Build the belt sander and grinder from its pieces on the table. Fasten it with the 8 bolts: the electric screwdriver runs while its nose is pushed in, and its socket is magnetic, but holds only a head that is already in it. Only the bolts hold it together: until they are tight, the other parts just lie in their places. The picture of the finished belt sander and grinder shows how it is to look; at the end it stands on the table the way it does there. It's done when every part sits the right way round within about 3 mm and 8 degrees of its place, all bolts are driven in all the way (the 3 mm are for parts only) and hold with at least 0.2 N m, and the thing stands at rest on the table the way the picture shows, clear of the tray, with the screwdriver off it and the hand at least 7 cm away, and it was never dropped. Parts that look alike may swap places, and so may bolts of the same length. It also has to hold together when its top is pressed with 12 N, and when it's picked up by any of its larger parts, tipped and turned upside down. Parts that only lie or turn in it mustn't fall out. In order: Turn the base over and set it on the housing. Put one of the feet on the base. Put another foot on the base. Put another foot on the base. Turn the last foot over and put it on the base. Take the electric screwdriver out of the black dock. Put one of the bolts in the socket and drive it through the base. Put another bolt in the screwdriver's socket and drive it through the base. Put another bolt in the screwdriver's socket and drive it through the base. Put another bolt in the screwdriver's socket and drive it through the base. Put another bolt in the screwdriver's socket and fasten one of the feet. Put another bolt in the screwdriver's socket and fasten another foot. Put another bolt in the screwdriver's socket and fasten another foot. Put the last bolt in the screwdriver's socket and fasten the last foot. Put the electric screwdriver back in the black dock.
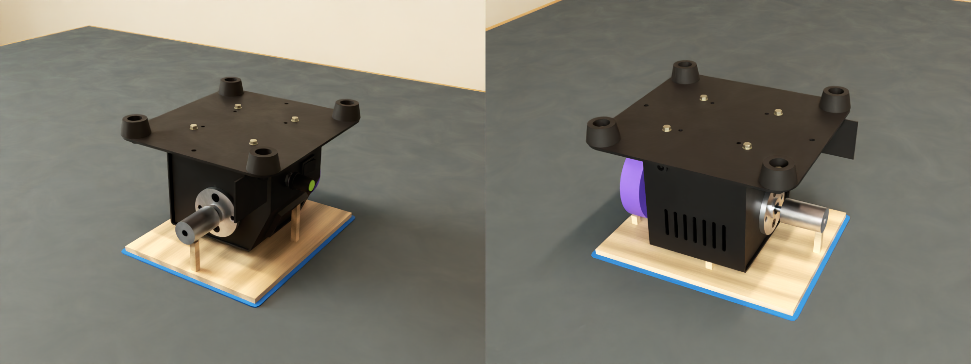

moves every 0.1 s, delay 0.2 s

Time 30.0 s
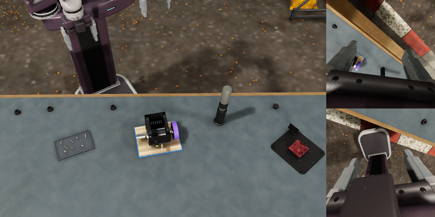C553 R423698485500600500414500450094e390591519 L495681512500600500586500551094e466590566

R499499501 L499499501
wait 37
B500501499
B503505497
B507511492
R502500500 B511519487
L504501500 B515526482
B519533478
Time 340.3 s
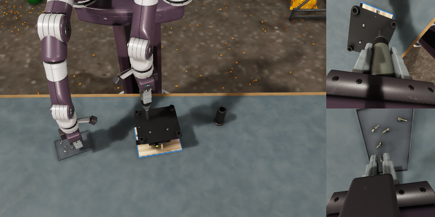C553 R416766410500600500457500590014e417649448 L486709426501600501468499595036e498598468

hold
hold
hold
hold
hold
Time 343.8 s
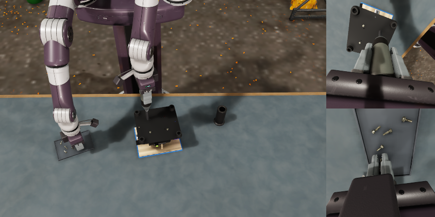C553 R416771410500600500456500590006e418655448 L486710426501600501468499595036e498598467

R501501502
R503500503
R503500504
R502500503500500500514
R501500503500500500504
hold
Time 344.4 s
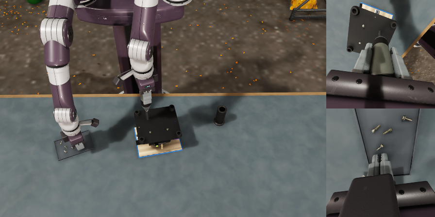C553 R417771410500600500456500590006e418654448 L486710426501600502468499595036e498598467

R499501500
R497501499
R496502499
R495502498
R495502498
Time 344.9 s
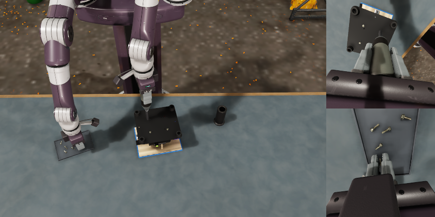C553 R417771411500600500456500590010e418654448 L486710426501600501468499595036e498598467

L500504501
hold
R498502499500500500490
L501502501
R499502500
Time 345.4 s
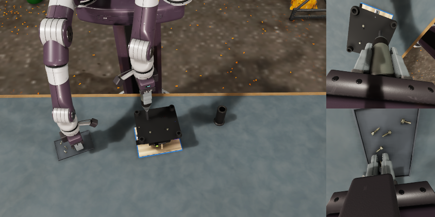C553 R415771410500600500456500590010e417655448 L486710426501600501468499595036e498599467

L501503501
hold
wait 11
R500501501
R501493501
R502482502500501499500
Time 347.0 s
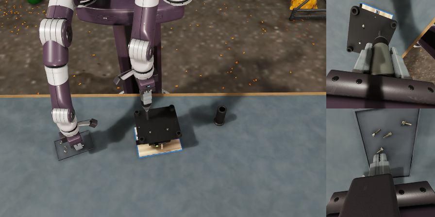C553 R415771410500600500456500590002e417655448 L486710426501600502468499595036e498599467

R514473508500503493500 L501503502
R529470520500505484500
R538470527500507478500
R541471529500508476500
R541473528501508475500
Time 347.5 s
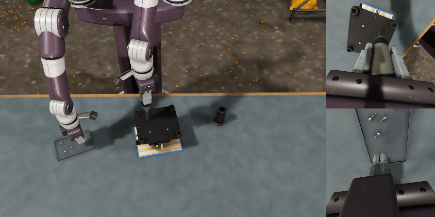C553 R421761414511599499460505592002e417643448 L486710426501600502468499595036e498598467

R541475527501507475500
R537477524501506477500
R531479521501505480500
R524483516502504484500
R517488512502503488500
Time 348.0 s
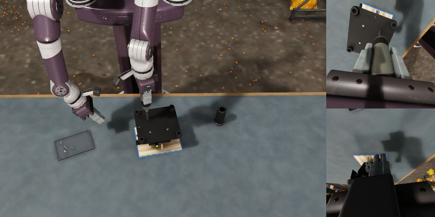C553 R442747428551586495479518596002e415632454 L486710426501600501468499595036e498599467

R510493507501502493500
hold
R502499501
hold
hold
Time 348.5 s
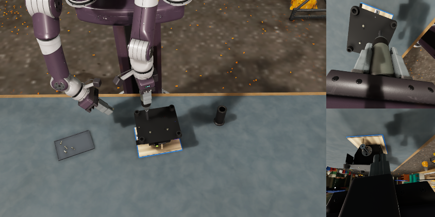C553 R450742434565576494487519597002e414631456 L486710426501600501468499595036e498599467

hold
hold
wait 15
L501500501
L501495501
L501491501
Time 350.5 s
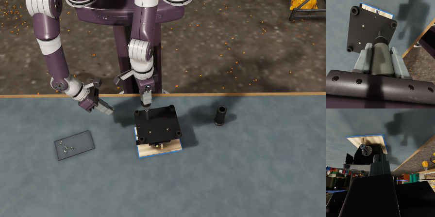C553 R450742434565576494487519597002e414631456 L486710426501600501468499595036e498599467

L501487502
L501479503499500501500
L499474505498500503500
L498471511497500509500
L497470520495500517500
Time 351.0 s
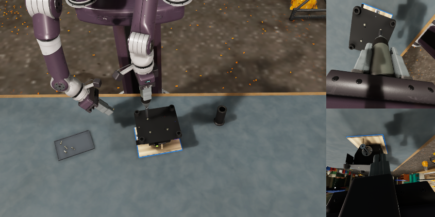C553 R450742433565576494487519597002e414631456 L486703426500600500468499595036e499595470

L497478528494500522500
L498491532494501523500
L498505530494500522500
L498519521494500520500
L498528512494500519500e516528482
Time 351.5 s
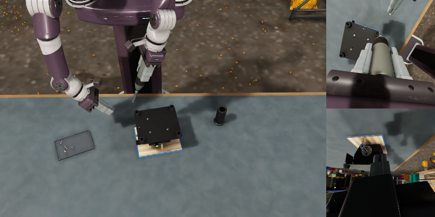C553 R450742434565576494487519597002e414631456 L483693439465593490469499595036e508582482

Re500500497 L498529507494499517500
L499525506494499514500
L500519505495500512500
L500515504497500509500
L500512504498500507500
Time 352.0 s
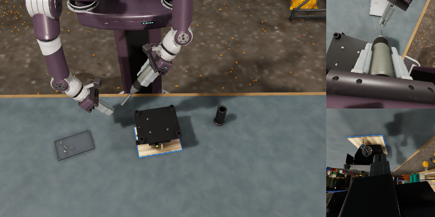C553 R450742433565576494487519597002e414631455 L482707443438576480468500595036e517595476

L500507503498500505500
hold
hold
L500499502
hold
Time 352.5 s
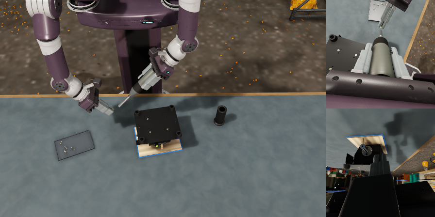C553 R450742434565576494487519597002e414631455 L482712444432569477468500595036e521604469

hold
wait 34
L496500500
L489502498
L487504497
L490503498
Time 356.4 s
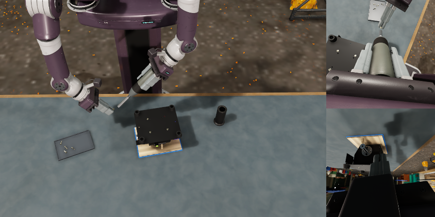C553 R450742434565576494487519597002e414631455 L480713444432570478468500595036e520604469

L493502499
R500498501 L495502500
L496502500
L495504500
L495503499
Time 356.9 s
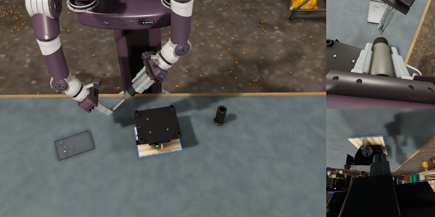C553 R449742433564576494487519597002e414631455 L476715443432570477468500595036e516606467

L497502500
L499501500
L501499501
L501498502
L501498502
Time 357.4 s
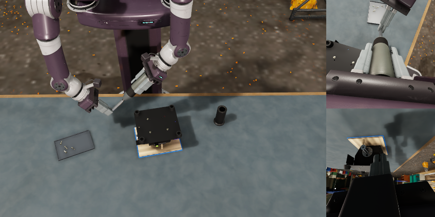C553 R449742433564577494487519597002e414631455 L475716442431569478468499595036e516608467

L501498501
hold
hold
hold
hold
hold
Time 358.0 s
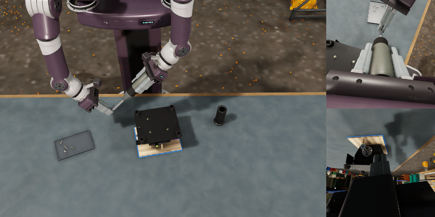C553 R450742433565576494487519597002e414631455 L476715442431569478468500595036e516607467

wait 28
R501499502500500499516
hold
hold
hold
R498501500499499501500 L502497502
R493506498497496502500 L506493503
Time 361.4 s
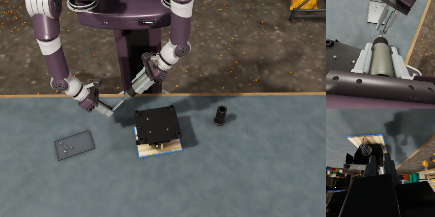C553 R450742434565576494487519597018e414631455 L476715442432570478468500595036e516607467

R488510495494492503500 L509488504501500499500
R485509493489485507500 L511482503503500494500
R484506492485479510500 L512477501504500488500
R485505491483476510500 L512473500506501482500
R486504491484475510496 L512471498507501479500
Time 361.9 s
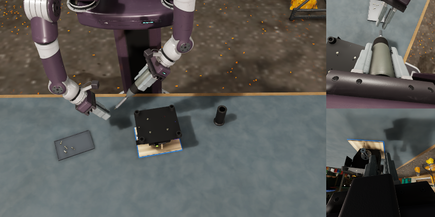C553 R445746431561579495473527592018e412634454 L479711443435573479468499595036e517601471

R487504492485476510500 L514474494506500479500
R487504492486476510500 L516479492506499479500
R487504491487475511500 L520486487506500479500
R486503490488474511500 L524494482505500479500
R485504490489472510500 L526498482505500481500
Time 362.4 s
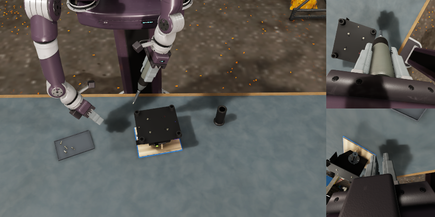C553 R438749426548588496430541559014e413634454 L487698442467594491469498595035e511586484

R485505491489472510500 L525498484504499483500
R485504491490472511500 L522498487502499488500
R485503492491471511500 L518498489501500494500
R486503492492471510500 L513500492
R486504493494471510500 L508502495500500499500
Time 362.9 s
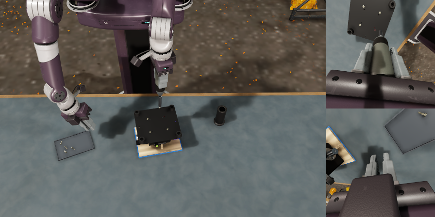C553 R429751420532595498405532506014e414635453 L500697433499600501468499595035e508589480

R485504491495471510500 L503504499
R485504491495470510500 L501505500
R485504491496470510500 L500503501
R486504492497471509500
R485502491498472509500
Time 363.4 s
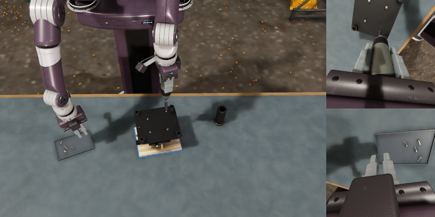C553 R421754415515599499415513450014e415637452 L504700430501600502468499595035e509591476

R485503491499476508500
R486507492500485505500
R488511492
R493516496500499501500
R498518499
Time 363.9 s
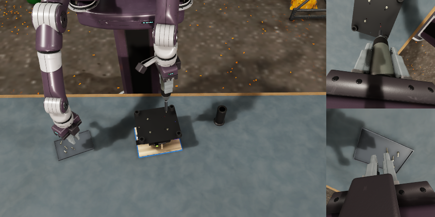C553 R413757409501600500445501416014e415643450 L504700430501600501468499595035e509591476

R500517501
R500513502
R500507502
hold
hold
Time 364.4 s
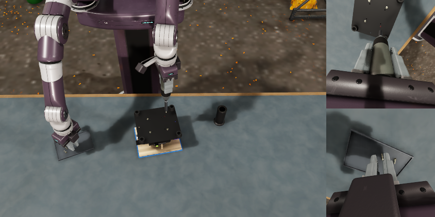C553 R411766408501600501446501416014e414652449 L504700430501600501468499595035e509591476

hold
hold
hold
hold
hold
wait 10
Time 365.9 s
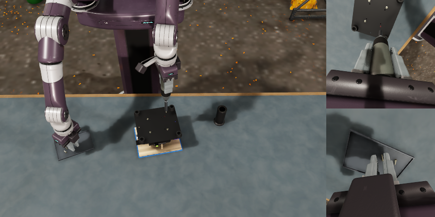C553 R411767408501600500446501416014e415653449 L504700430501600501468499595035e509591476

hold
hold
hold
hold
hold
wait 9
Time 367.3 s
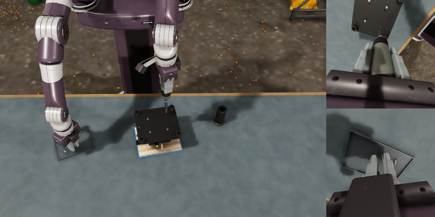C553 R411767408501600500446501416014e415653449 L504700430501600501468499595035e509591476

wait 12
L499499500
L495501498
L494504497
L496506499
L499507501
